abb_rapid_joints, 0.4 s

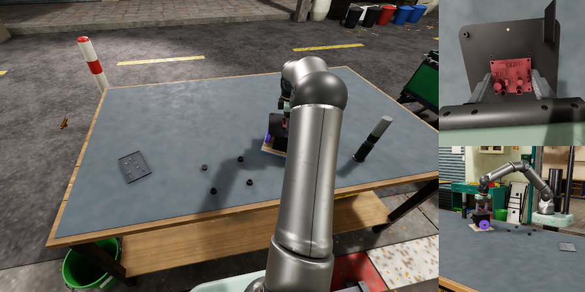R joints 22 45 1 69 -11 66 -86, 622 -271 134, -5 -16 -99, -93 36 -1, 62. Torso joints 430. Base. Camera 12 135 683, 69 -13 -71, -18 -98 0
MoveAbsJ [21.9,44.7,0.5,68.9,-10.9,66.4,-86.4], vmax, fine, tool0;
g_MoveTo 61.8;
Set_torso [430.0];
Set_base [0.0,0.0,0.0];

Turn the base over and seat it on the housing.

MoveAbsJ [23.6,43.2,3.3,71.9,-13.0,63.2,-97.1], vmax, fine, tool0;
g_MoveTo 51.5;
Set_base [0.0,-0.1,0.0];
